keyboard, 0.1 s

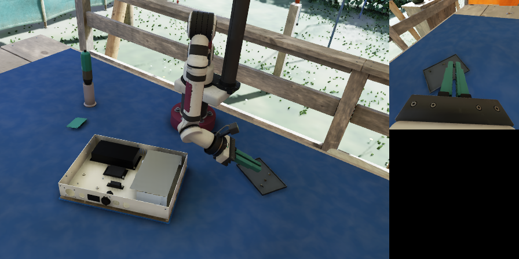R 254 693 795, 88 48 2, -8 19 -98, 6. Camera 768, 6 58 81, 100 -9 0

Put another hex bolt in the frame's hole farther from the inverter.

> d2 f12 w9 k3 j1 x5
